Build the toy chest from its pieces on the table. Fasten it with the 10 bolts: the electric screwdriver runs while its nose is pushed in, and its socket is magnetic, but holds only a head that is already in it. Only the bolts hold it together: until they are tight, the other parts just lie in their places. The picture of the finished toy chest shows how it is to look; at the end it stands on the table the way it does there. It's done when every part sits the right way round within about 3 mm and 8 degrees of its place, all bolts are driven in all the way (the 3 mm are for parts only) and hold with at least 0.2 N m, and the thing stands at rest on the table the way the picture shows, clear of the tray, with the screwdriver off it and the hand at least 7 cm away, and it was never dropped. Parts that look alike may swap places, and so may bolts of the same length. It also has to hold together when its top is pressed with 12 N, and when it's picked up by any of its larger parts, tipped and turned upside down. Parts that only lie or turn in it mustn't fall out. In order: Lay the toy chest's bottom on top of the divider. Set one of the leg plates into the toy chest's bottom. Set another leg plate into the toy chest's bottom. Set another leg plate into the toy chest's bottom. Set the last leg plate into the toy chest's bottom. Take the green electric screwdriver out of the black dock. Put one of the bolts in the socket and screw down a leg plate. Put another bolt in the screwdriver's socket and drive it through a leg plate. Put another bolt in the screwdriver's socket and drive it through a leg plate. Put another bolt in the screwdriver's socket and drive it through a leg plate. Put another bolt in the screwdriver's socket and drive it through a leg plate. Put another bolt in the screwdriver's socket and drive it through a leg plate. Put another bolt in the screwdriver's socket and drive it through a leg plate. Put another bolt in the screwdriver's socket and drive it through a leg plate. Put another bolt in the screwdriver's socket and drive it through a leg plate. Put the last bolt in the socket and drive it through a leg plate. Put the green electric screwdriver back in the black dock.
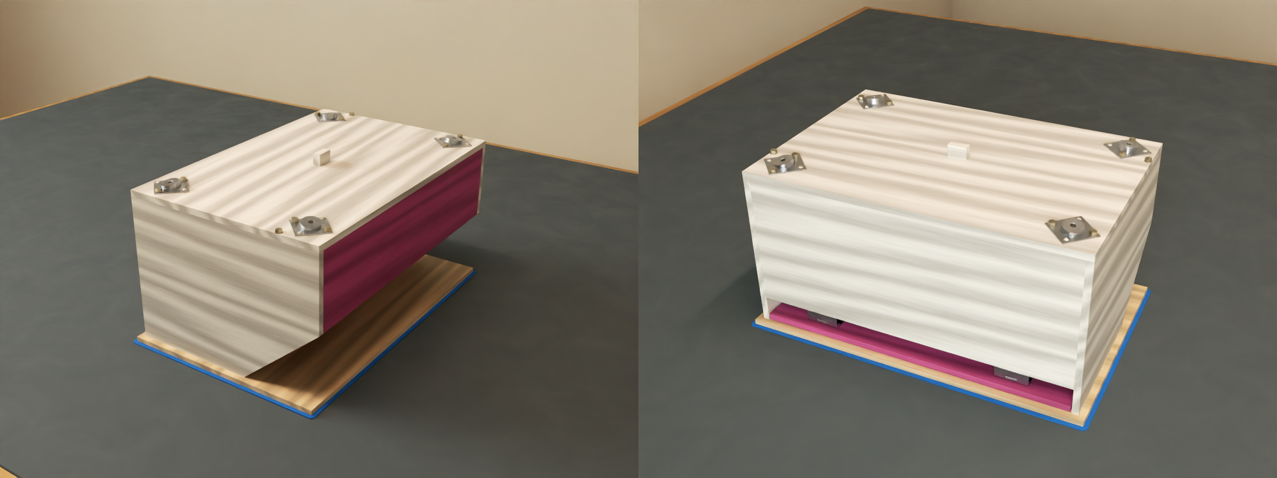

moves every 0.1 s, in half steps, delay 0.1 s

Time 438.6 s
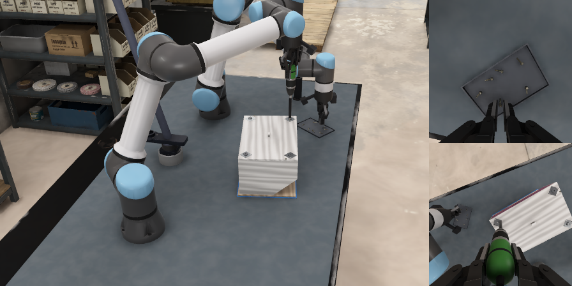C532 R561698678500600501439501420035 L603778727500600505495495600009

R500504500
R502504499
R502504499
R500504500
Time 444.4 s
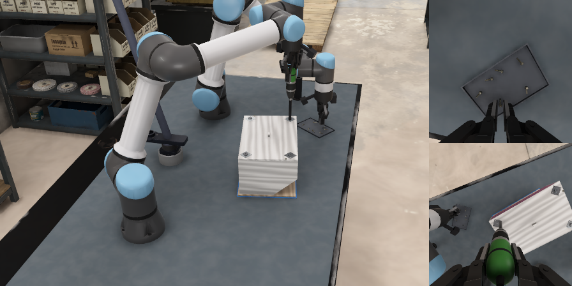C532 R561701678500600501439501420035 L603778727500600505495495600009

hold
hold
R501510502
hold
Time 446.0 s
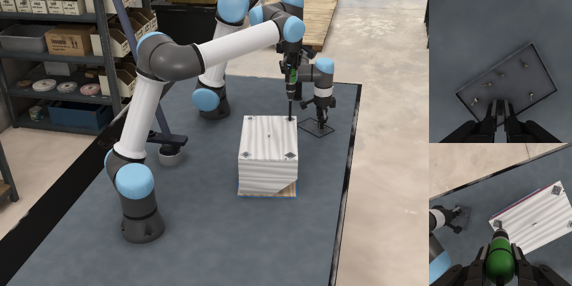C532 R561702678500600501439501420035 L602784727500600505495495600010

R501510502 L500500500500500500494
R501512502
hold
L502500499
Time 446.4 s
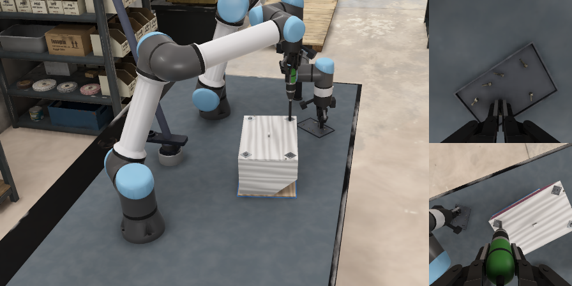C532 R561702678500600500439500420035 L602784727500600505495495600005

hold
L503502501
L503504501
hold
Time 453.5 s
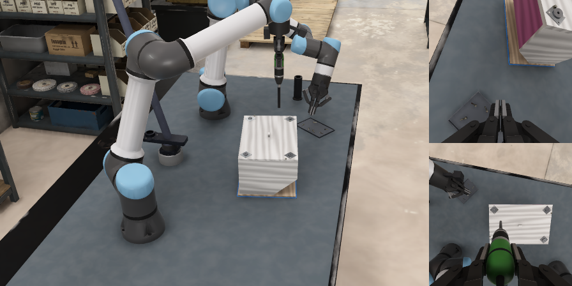C532 R548685676501600500494500400035 L588759715467586461406466504002

R488496497500492500500 L471470476506440550500
L470472474507442554500
L469474472508442556500
R500498500 L468476473509446558500
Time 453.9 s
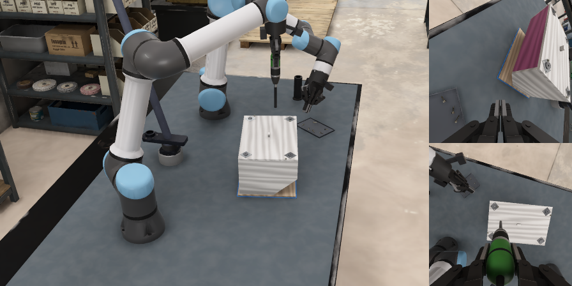C532 R547684675501600500497500400035 L581753710457574448433435464002

L467478476510448559500
L469478475511452561500
L468476473512454565500
L469476472515458566500
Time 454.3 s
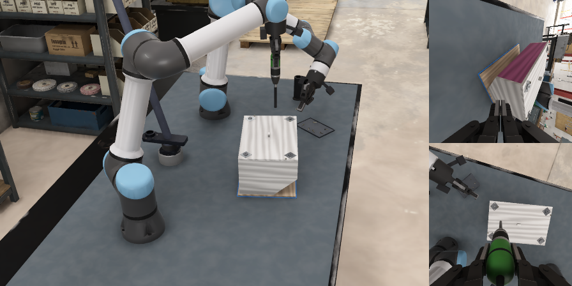C532 R547684675501600500497500400035 L574747704449558436484421441002

L469478472516462568500
L468480473517466569500
L468480473518468571500
L467480471519472570500
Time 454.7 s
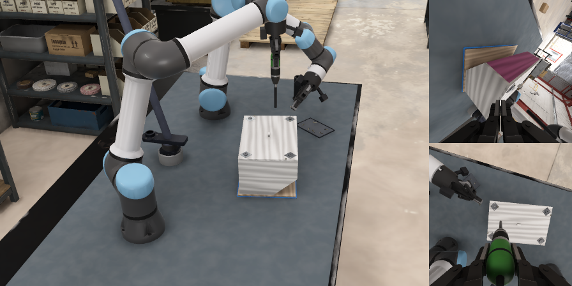C532 R547684675501600500497500400035 L567743698443539428539436434002

L466480470520474572500
L465482468520478572500
L466486465519482569500
L463490462516488559500
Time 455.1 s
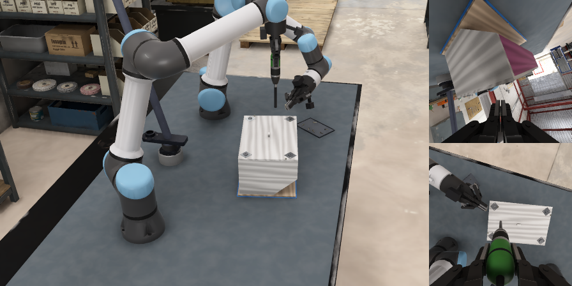C532 R547684675501600500497500400035 L560739691440520423574476436002

L462492460512492545500
L465494463506494528500
L469496466503498516500
L480496476
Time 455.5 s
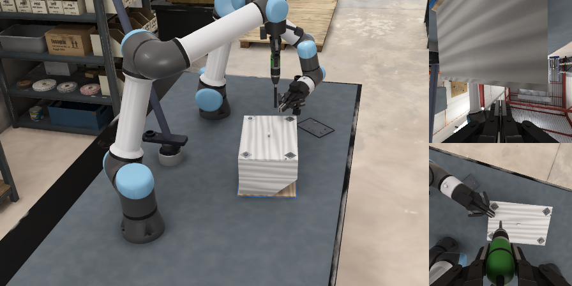C532 R547684675501600500497500400035 L552737683439511421579499439002

L489498485
L495500494500498500500
hold
hold
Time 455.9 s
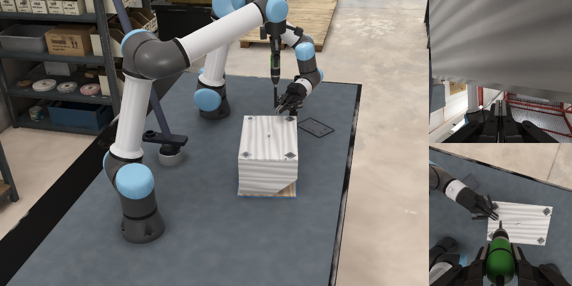C532 R547684675501600500497500400035 L551737681440510421579500439002

hold
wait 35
R502498504
R503500507
R506504513
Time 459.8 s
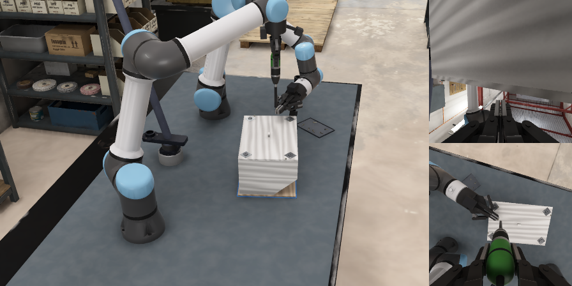C532 R547685676501600500497500400035 L551737681440510421579500439002

R509508515
R509508514
R504506509
R502502504
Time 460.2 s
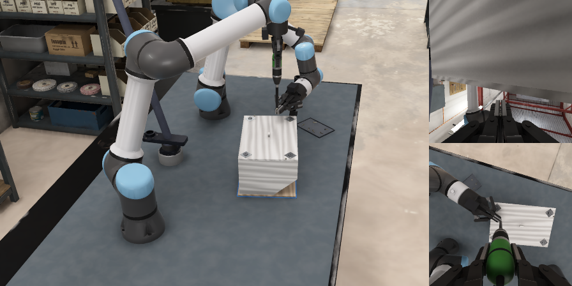C532 R549686679500600500497500400035 L551737681440510421579500439002

hold
hold
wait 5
R500500500
R500504500
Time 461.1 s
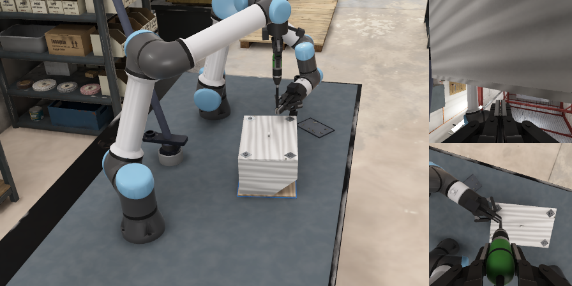C532 R549687679501600500497500400035 L551737681440510421579500439002

R500504500500512500500
R500504500500528500500 L500498500
R498502501500538500500
R498500501500540500500
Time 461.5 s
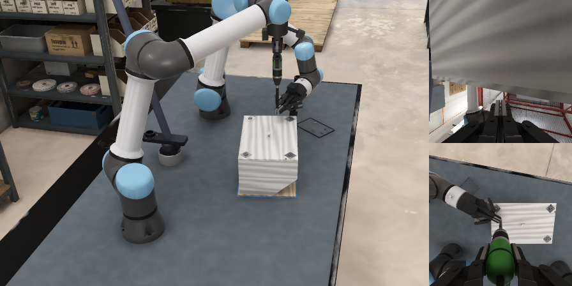C532 R549687679501600500480500402035 L551737681440511421579500439002

R500502500500538500500
R500502500501538502500
R500500500501538502500
R500500500500540500500
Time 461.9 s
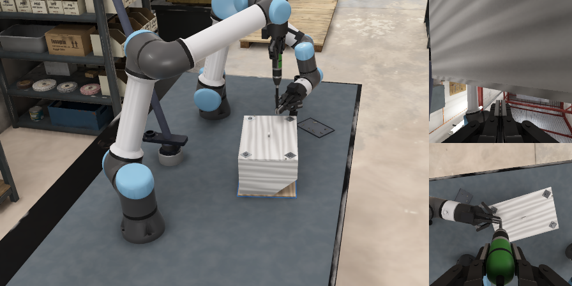C532 R549687679500600500452500412035 L551737681440511421579500439001

R502500499500540500500
R502500499500538500500
R502500499500538500500
R501500502500538500500
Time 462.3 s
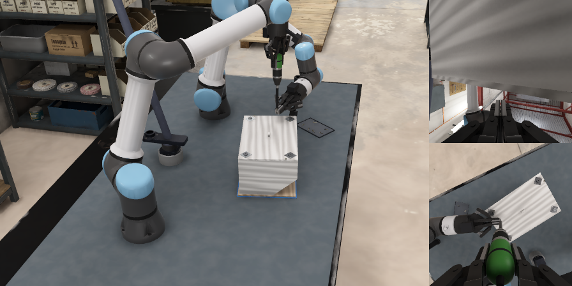C532 R549687679500600500429500430035 L551737681440511421579500439001

R501500502500538500500
R498500501500538500500
R498498501502538499500
R499498498502538499500
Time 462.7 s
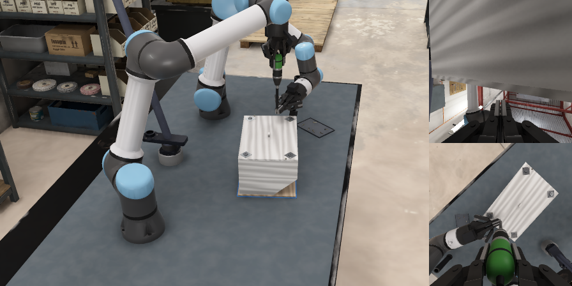C532 R549687679501600500412500453035 L551737681440510421579500439001

R500500500500538500500
R502500499500538500500
R500500500500518500500
R500500500500496500500
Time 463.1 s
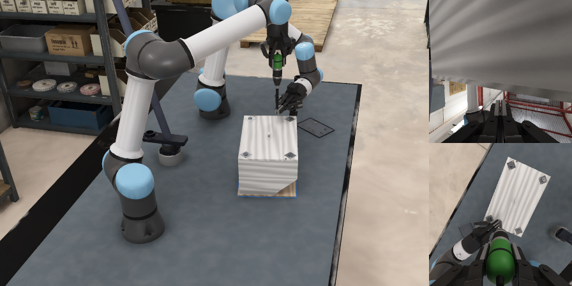C532 R549688679500600500403500475035 L551737681440511421579500439002

R500500500500494500500
R500500500500504500500
R500500500500504500500
R500500500500496500500
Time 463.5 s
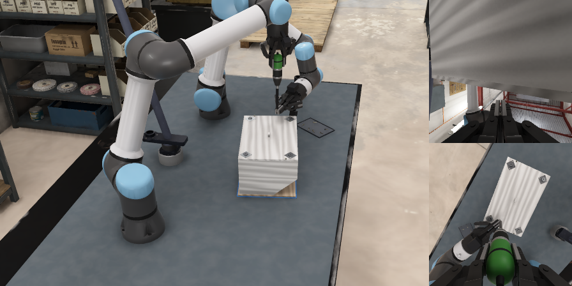C532 R549688679501600499403500474035 L551737681440511421579500439002

R500500500
hold
hold
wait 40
L500500500500500500514
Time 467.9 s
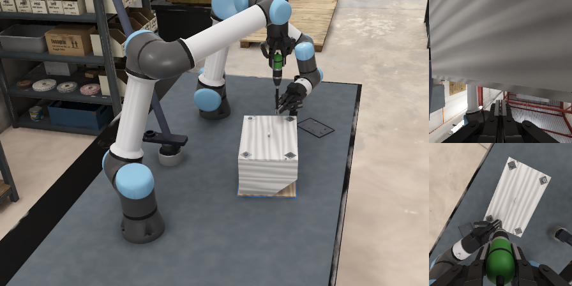C532 R549688679501600500404500472035 L551737681440511421579500439002

L500500500500500500507
hold
hold
R500496500 L501500502
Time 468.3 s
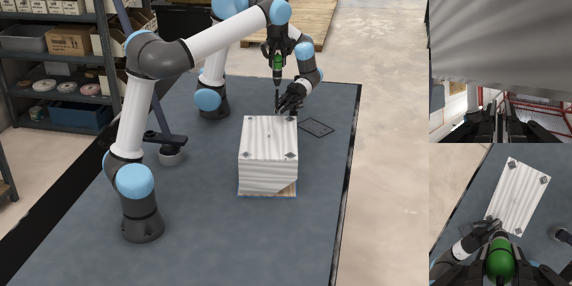C532 R549688679500600500404500472035 L551737681440511421579500439013

R500492500 L509500509501500497500
R500488500 L518502520503502492500
R500482500 L532506536509502481500
R500480500 L548512551514502469500
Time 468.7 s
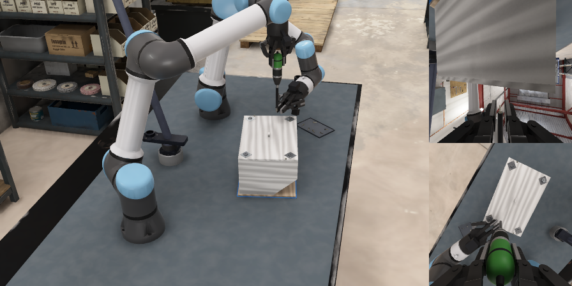C532 R549686679500600500404500472035 L555738685440517422579496439013

R500478500 L562520562520506458500
R503482501500498500500 L572530566527510448500
R509492505500492500500 L576536564529512444500
R515504508500482500500 L579540560532514441503
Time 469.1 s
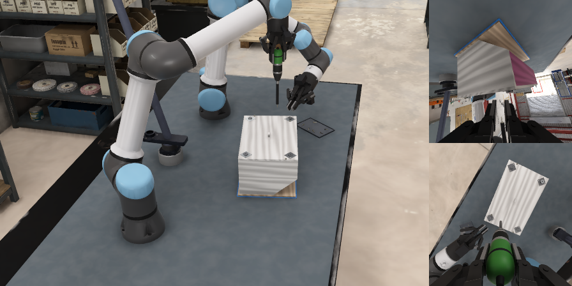C532 R550683679501600500405501469035 L570744699447550431570480432013

R525516517500468500500 L579544556534518440503
R535524523500454500500 L583548554537520441494
R542536524500446500500 L583554554538522445500
R542538524500442500500 L580558553539526447500
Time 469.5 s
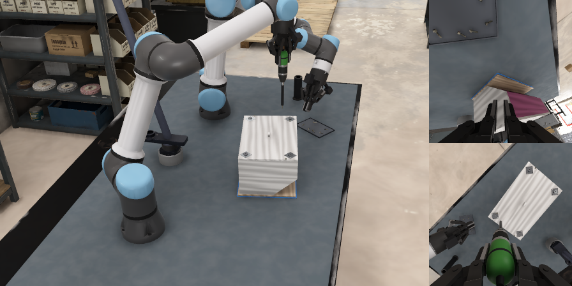C532 R557688683500600500419500441035 L587754711466582454549474417011

R533534520500452500500 L576562549540528448500
R524528513500466500500 L571564544542526452500
R515518508502480499500 L564566539538524458500
R506512504500490500500 L552564531533520467500
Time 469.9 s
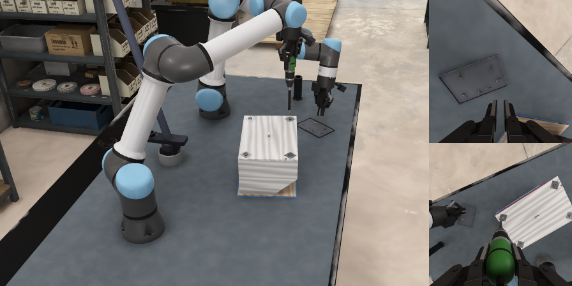C532 R562695687500600500438500421035 L603767721490598484525487404011

R501504502 L534556522523514478500
R500500500 L524548513515508484500
L511534506507504492500
L505520502
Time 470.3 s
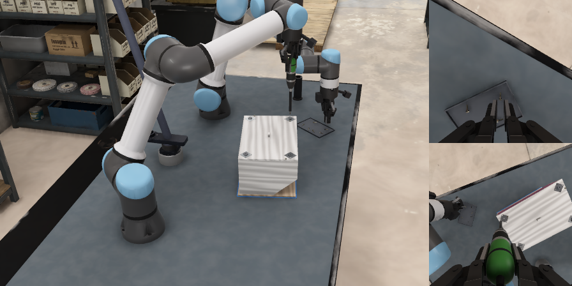C532 R563696687500600500439500420035 L609777725500600496517496402011

hold
L500504500
hold
hold
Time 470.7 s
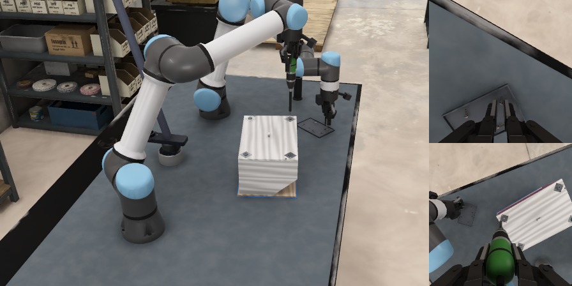C532 R563695687500600500439500421035 L609778725501600496517496402011

hold
hold
hold
hold
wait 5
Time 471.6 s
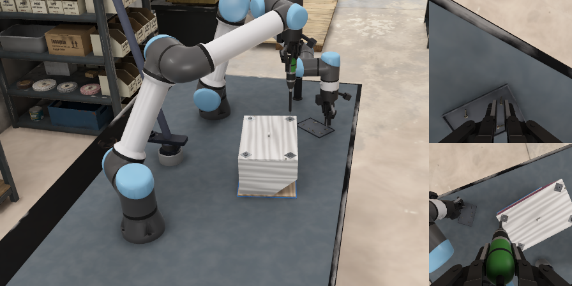C532 R563695687500600500439500421035 L609778725501600496517496402011

hold
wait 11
R500502500
R500506500
R500508500
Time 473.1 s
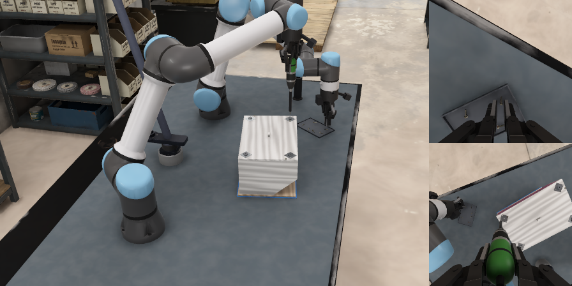C532 R563696687500600500439500421035 L609778725501600496517496402011

R500508500
R500506500
R500504500
R498504501
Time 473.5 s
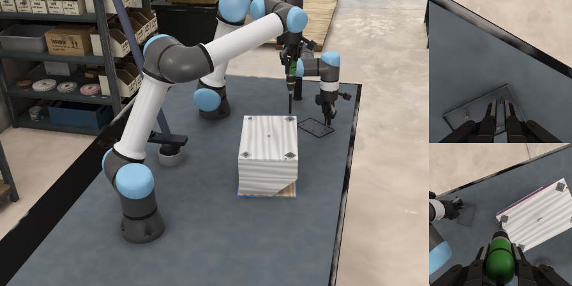C532 R563698687500600500439500421035 L609778725501600496517496402011

R497504499
R500498500
hold
hold
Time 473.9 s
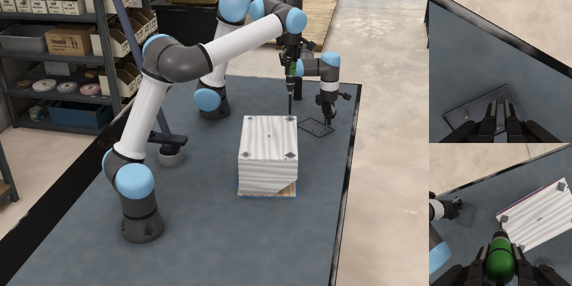C532 R563698687500600500439500421035 L609778725501600496517496402011

hold
hold
hold
hold
hold
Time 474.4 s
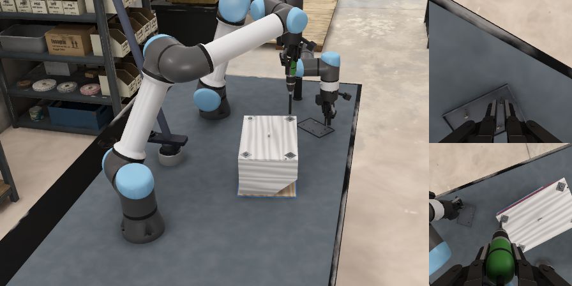C532 R563698687500600500439500421035 L609778725501600496517496402011

hold
R499498498
R498500496
hold
R500500500
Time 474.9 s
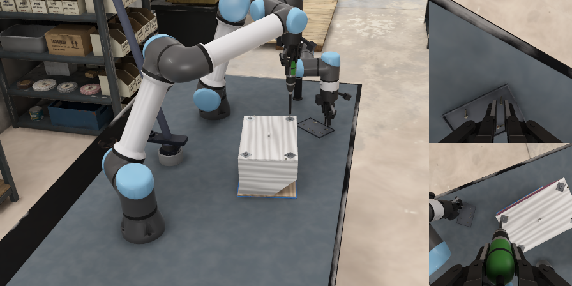C532 R562699687500600500439500421035 L609778725501600496517496402011

hold
R499500503
R499500503
hold
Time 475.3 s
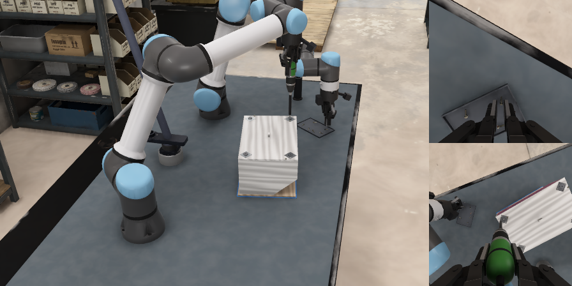C532 R562699687500600499439500421035 L609778725501600496517496402011

R502500499
R502500499
R502502499
hold
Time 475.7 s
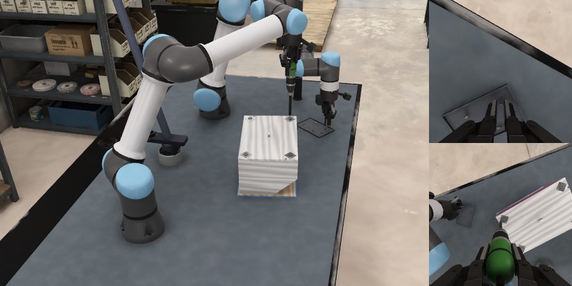C532 R563700687500600500439500421035 L609778725501600496517496402011

R497500499
R497500499
R497500499
R500502500
